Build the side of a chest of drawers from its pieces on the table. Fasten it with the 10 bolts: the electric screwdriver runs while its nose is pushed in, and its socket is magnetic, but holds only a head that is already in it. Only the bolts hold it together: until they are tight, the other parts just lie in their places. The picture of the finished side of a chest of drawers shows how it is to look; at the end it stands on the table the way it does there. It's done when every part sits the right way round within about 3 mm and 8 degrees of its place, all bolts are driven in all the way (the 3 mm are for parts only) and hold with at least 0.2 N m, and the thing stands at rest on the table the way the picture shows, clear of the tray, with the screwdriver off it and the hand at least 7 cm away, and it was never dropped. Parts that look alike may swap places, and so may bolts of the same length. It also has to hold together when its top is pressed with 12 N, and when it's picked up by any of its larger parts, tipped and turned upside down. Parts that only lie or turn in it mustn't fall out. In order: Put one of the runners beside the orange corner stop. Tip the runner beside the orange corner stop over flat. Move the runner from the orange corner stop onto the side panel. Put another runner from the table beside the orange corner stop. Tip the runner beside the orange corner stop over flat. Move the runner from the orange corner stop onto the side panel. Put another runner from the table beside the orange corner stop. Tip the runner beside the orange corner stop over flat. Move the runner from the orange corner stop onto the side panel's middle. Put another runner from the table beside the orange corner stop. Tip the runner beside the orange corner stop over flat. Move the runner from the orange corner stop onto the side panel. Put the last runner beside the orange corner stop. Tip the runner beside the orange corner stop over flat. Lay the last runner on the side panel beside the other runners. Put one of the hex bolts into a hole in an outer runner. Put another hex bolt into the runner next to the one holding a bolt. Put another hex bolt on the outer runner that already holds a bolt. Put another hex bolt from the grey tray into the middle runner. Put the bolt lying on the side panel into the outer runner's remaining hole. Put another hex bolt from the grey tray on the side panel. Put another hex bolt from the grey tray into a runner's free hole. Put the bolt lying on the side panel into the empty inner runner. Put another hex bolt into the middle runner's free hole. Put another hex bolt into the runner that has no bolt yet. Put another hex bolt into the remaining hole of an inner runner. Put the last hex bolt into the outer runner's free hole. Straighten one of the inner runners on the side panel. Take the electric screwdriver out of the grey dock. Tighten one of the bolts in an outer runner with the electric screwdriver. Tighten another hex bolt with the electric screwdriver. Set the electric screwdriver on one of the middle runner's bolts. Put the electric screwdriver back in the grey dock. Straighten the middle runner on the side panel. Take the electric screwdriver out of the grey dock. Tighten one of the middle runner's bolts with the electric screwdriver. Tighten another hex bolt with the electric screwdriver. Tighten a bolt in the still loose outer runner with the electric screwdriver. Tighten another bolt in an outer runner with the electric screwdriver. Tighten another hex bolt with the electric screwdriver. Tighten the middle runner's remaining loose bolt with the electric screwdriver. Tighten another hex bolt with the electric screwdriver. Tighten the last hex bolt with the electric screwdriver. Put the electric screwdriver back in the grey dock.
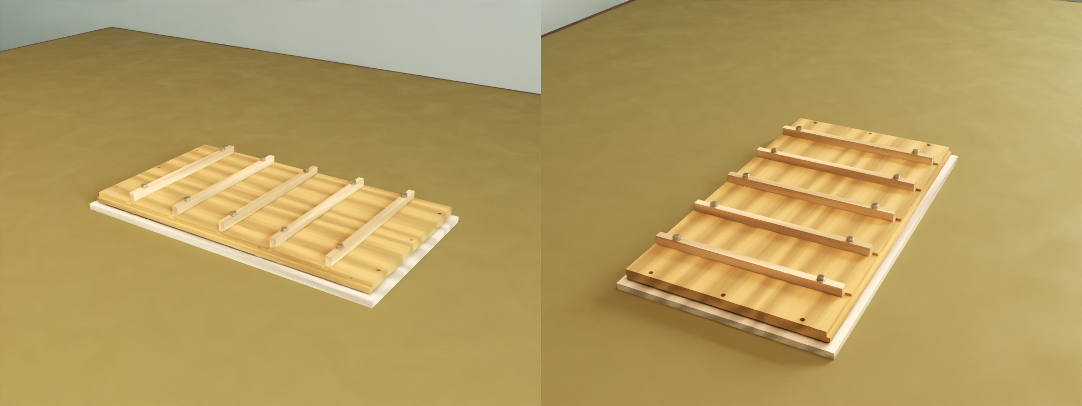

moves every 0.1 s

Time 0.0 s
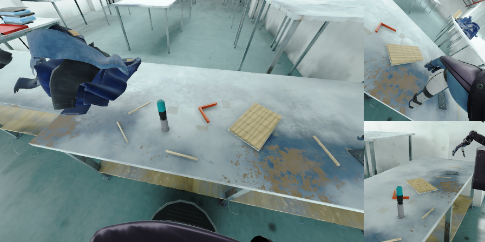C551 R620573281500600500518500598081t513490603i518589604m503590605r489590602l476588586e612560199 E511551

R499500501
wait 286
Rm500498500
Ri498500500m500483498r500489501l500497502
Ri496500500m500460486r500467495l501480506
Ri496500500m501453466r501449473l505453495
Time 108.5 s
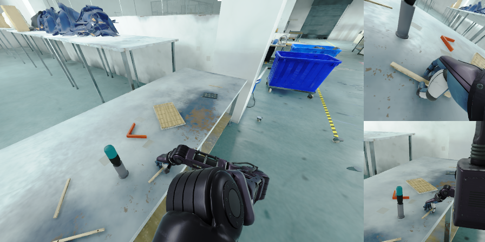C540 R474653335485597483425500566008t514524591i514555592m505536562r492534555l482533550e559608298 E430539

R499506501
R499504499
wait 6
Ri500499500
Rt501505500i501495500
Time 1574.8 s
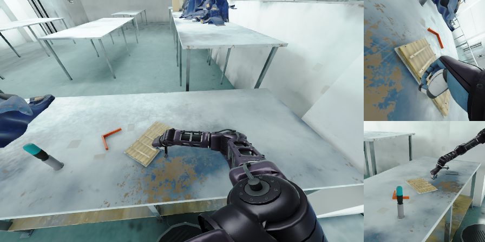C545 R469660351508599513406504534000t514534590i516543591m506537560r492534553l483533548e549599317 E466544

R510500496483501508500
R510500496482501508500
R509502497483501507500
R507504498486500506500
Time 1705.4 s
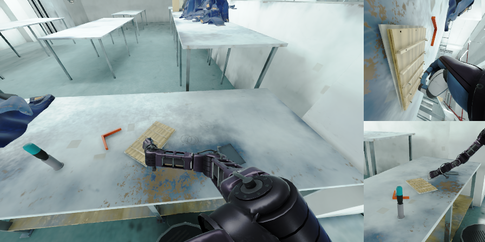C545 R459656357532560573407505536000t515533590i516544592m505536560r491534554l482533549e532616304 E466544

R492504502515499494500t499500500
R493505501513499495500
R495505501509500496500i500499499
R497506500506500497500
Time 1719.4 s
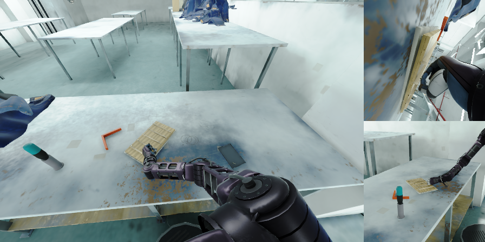C545 R456667358535540584407503537000t514533591i516543591m505536561r491534554l482533549e523620298 E466544

hold
hold
Rt500499500i500502500
Rt500495500i499506500
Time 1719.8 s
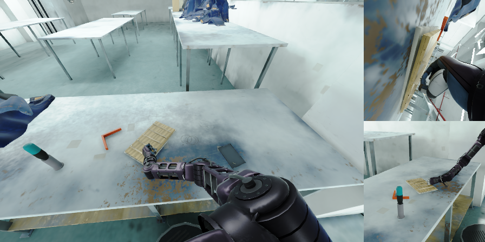C545 R456667358535540584407503537000t514533591i516544591m505536561r491534554l482533549e523620298 E466544

Rt500492500i499509500m500500501r500500501l500500501
Rt500494500
Rm500500501
Rm500500501r500499501
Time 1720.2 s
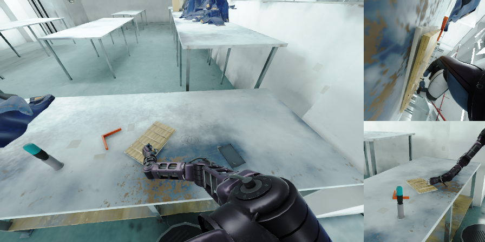C545 R456667358535540584407503537006t514526591i515552591m505536561r491534555l482533550e523620298 E466544

hold
R499499499
R499498499
R499496498
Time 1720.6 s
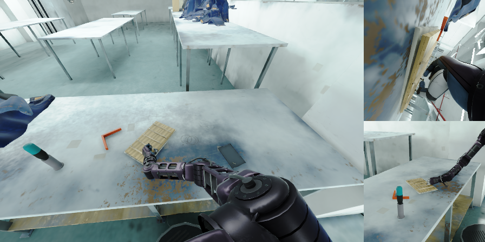C545 R456667358535540584407503537006t514526591i515553591m505536562r491533555l482533550e523620298 E466544

R499496497
R498495495
R498494493
R498491493
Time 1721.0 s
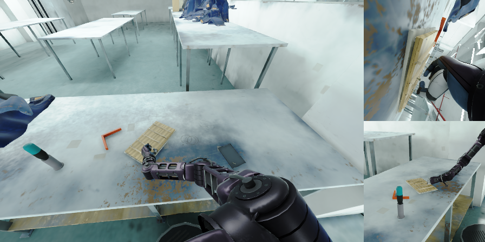C545 R456665357535541584407503537006t514526591i515553591m505536562r491533555l482533550e524620298 E466544

R499488495
R499486496
R500487497
R500491498
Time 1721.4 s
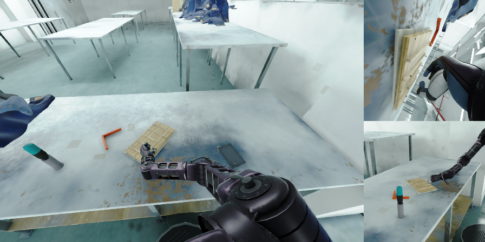C545 R456660355535541584407503537006t514526591i515553591m505536562r491533555l482533550e526620299 E466544

hold
hold
R499499500
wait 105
B500499500
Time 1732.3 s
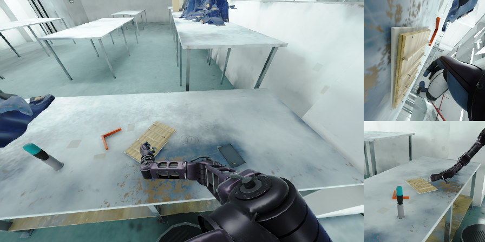C545 R456659355535540584407503537006t514526591i515553591m505536562r491533555l482533550e526619299 E466544

B496494503
B489483509
B481471514
B475461519
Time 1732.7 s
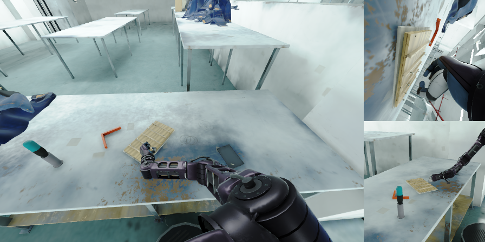C545 R457659355535540584407504537006t514526591i515553591m505536562r491533555l482533550e528619299 E466544

B471453522
B470450524
B469450524
B471454522
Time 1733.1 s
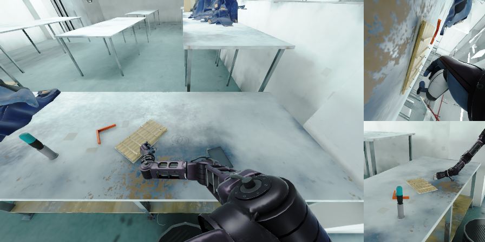C545 R455659355535541584407503537006t514526591i515553591m505536562r491533555l482533550e525619299 E466544

B475460519
B481469515
B487479510
B494491505
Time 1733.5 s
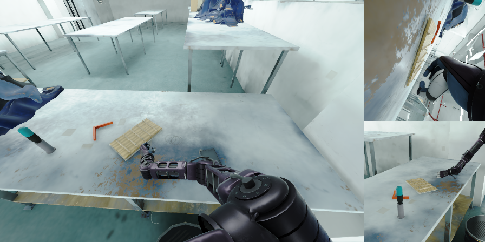C545 R455658355535540584407503537006t514526591i515553591m505536562r491533555l482533550e525619299 E466544

B494493504
B487486508
B477475514
B469465519
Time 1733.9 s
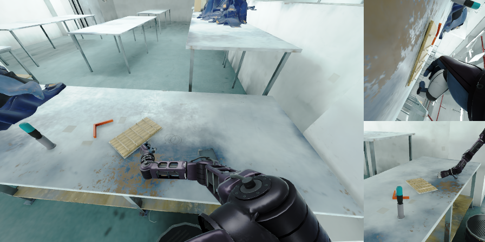C545 R457659355536540584407504537006t514526591i515553591m505536562r491533555l482533550e528619299 E466544

B464459523
B461455525
B461456525
R499500499 B465460522
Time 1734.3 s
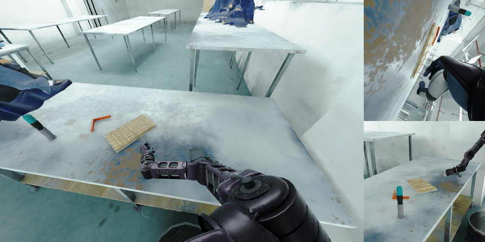C545 R455659355535540584407503537006t514526591i515553591m505536562r491533555l482533550e525619300 E466544

B470466519
B478475514
B486485509
hold
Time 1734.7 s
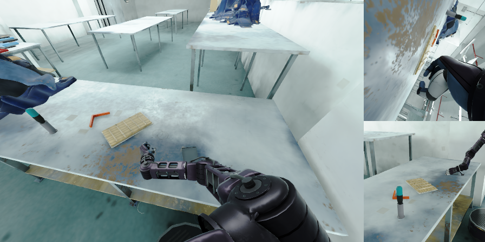C545 R455658355535540585407503537006t514526591i515553591m505536562r491533555l482533550e524620299 E466544

hold
hold
hold
hold
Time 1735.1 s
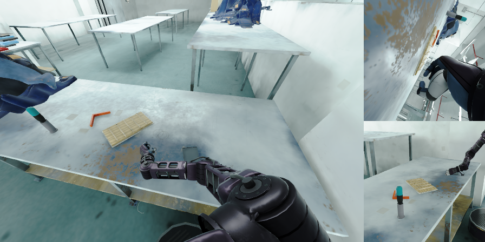C545 R456659355535540584407503537006t514526591i515553591m505536562r491533555l482533550e526619299 E466544

hold
hold
hold
hold
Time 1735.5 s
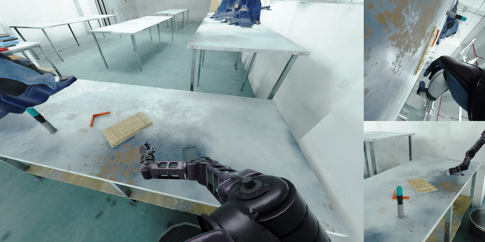C545 R456659355535540584407503537006t514526591i515553591m505536562r491533555l482533550e526619299 E466544

hold
hold
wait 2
R504500498497499500500
R509499497493497501500
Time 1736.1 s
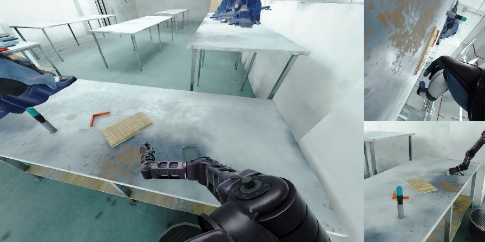C545 R456659355535542584407504537006t514526591i515553591m505536562r491533555l482533550e527619300 E466544

R514499496490495501500
R517499495488494501500
R519498494485493501500
R521497493484492501500
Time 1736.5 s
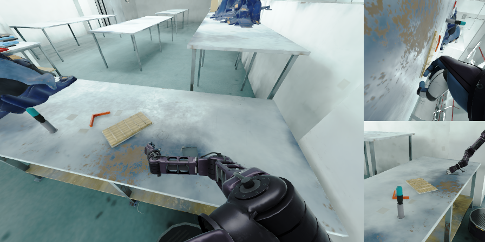C545 R462659353528554579405507529006t514526591i515553591m505536562r491533555l482533550e538616303 E466544

R523497492483492501500
R524498493483492502500
R524498493482492502500
R524498494482492501500
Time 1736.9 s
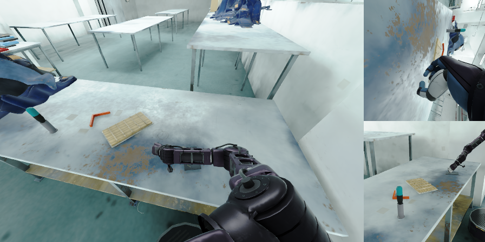C545 R472659349517575564402511514006t514526591i515553591m505536562r491533555l482533550e552608308 E466544

R524499494482492501500
R524500495483492501500
R524500495482492502500
R524499495482492502500
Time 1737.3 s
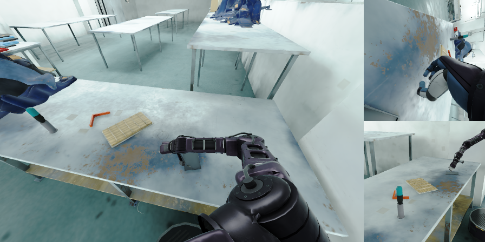C545 R481659347510587548401511501006t514526591i515553591m505536562r491533555l482533550e563597313 E466544

R523499496482492501500
R522500497482492501500
R522499497482492501500
R523498498483493501500
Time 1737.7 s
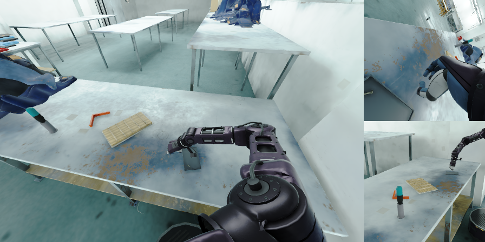C545 R491659344503597522401507485006t514526591i515553591m505536562r491533555l482533550e568587316 E466544

R524498497483492501500
R524500496482492502500
R523500494482492502500
R521500494483492502500
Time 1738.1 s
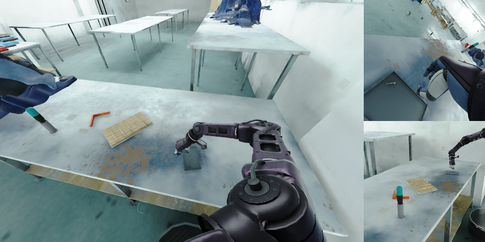C545 R502659342500600498404499473006t514526591i515553591m505536562r491533555l482533550e570585315 E466544

R519503494485493501500
R516506495487494501500
R511510496490495501500
R507514496493497500500
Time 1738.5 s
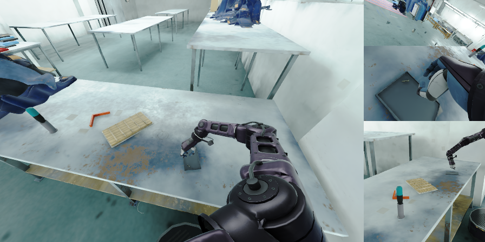C545 R508661339498598479407491465006t514526591i515553591m505536562r491533555l482533550e567589315 E466544

R504516497496498500500
R502516498
R500514499
R499512499
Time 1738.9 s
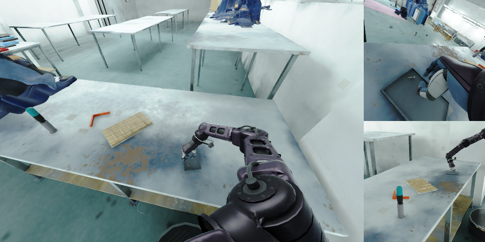C545 R510667338498597475407489464006t514526591i515553591m505536562r491533555l482533550e563593315 E466544

R499507499e495501502
hold
hold
hold
hold
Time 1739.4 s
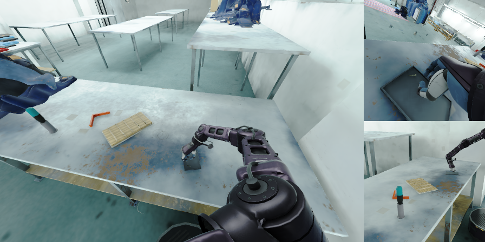C545 R510670339499597475407490464006t514526591i515553591m505536562r491533555l482533550e562594315 E466544

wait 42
R499501496
R499503493
R499504490
R500504488
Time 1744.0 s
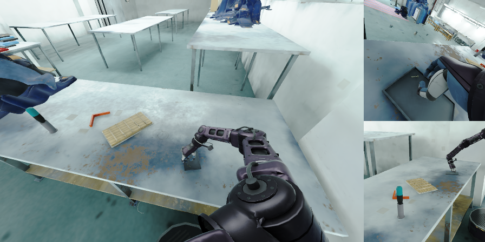C545 R509671336499597476407490464006t514526591i515553591m505536562r491533555l482533550e563594315 E466544

R500505487
R500506488
R500506492
R500506495
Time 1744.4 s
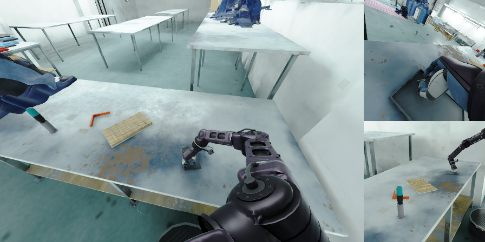C545 R510673332499597475407490464006t514526591i515553591m505536562r491533555l482533550e565595313 E466544

R500505498
R499504499
hold
hold
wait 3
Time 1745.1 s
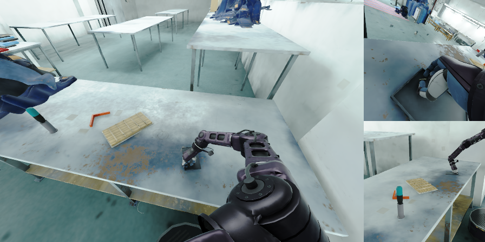C545 R510675332499597476407490464006t515526590i515553591m505536562r491533555l482533550e564596313 E466544

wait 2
Rt500502501i500498500
Rt500505500i501495500
R499500499
Ri501495500
Ri500495500
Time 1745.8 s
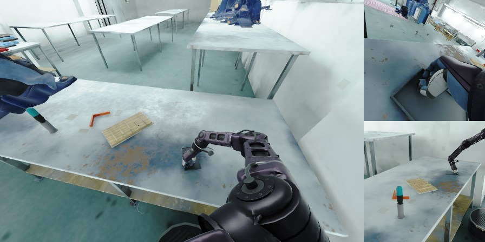C545 R510675332499597476407490464000t515531590i516547592m505536562r491533555l482533550e564596313 E466544

Rt500502500i500495500
Rt500503501
R500500499t500503501
R500501499t500499500
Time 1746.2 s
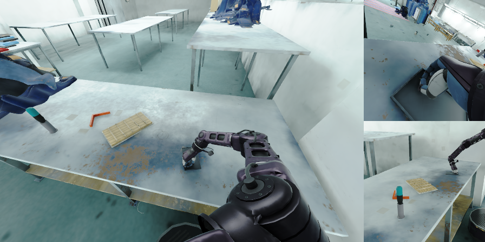C545 R510675332499597475407490464000t515533591i516544592m505536562r491533555l482533550e564596313 E466544

Rt500501498i501497498m500500499r500501499l501500499
Rm500500498r500500498l501500498
Rt500502499m500500497r500500497
Rl500500498
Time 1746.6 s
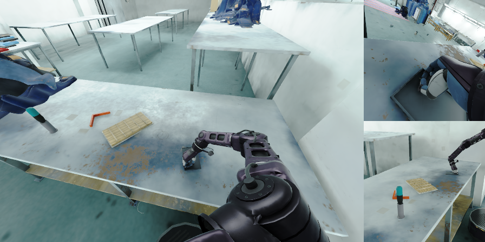C545 R510675332499597475407490464000t515532590i517543591m505536560r491534553l483533548e564596313 E466544

Rm500500498r500501498
hold
Rm500501499r500501499
hold
Rm500500499r500500499
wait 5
R500498500
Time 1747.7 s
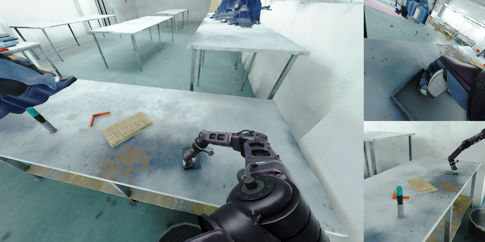C545 R510675332499597475407490464000t515532590i517543591m505537557r491535551l482533547e564596313 E466544

R500494500t501501500i500498499
R499487499m500500501
R499481499r500500501
R499476499
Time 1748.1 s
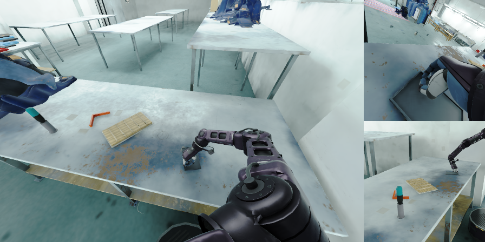C545 R510671332499597476407490464000t515532590i516543591m505537558r492534551l482533547e567593313 E466544

R499473498
R499474498
R499479498
R499486499
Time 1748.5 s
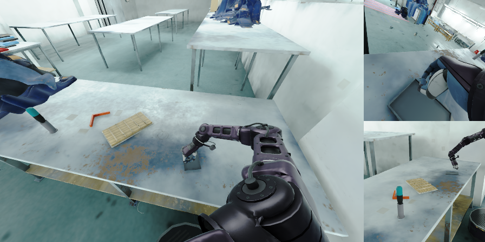C545 R510660331499597476407490464000t515532590i516543591m505537558r492534552l482533547e571587314 E466544

Ri500499500m500500501l500500501
Rt500502499
hold
hold
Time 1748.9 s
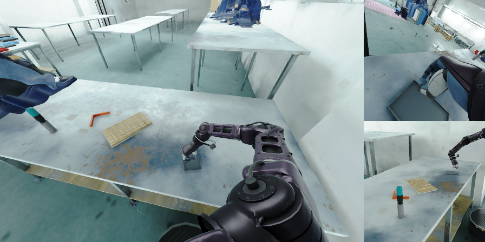C545 R510659331499597476407490464000t515532590i516543592m505536559r492535552l482533547e572586314 E466544

hold
Ri500498499
hold
hold
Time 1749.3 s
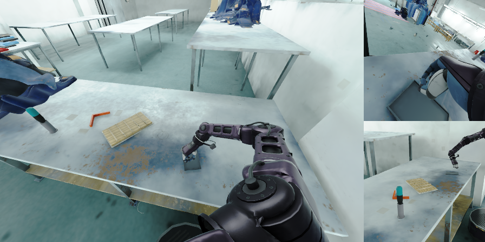C545 R510659331499597475407490464000t515532590i516543592m505536559r492535552l482533547e572586314 E466544

hold
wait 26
Rt499501499
hold
hold
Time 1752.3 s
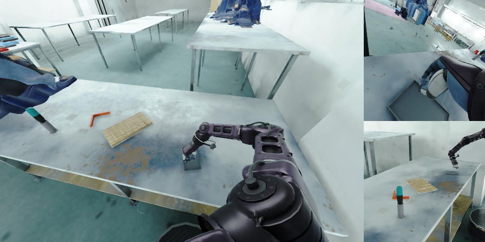C545 R510659331499597475407490464000t515532590i516543592m505536559r492535552l482533547e572586314 E466544

hold
hold
hold
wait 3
Rt501502500
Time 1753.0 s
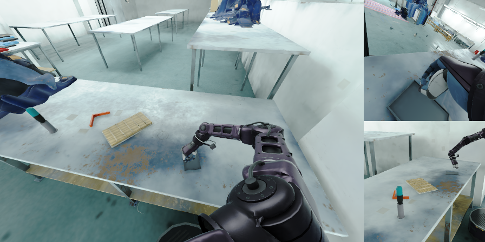C545 R510659331499597475407490464000t514532590i516543592m505536559r492535552l482533547e572586314 E466544

B503505500
B507513500
R497499499500499499500 B512522499
B516530499
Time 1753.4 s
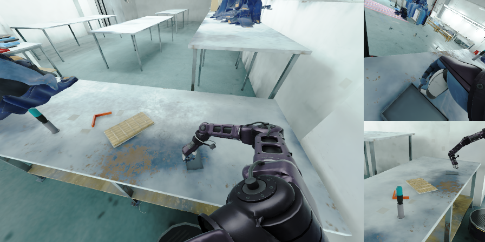C545 R509659331499597475407490463000t515532591i516543592m505536559r492535552l482533547e570586314 E466544

B521538499
B525545498
B528550498
B529554498
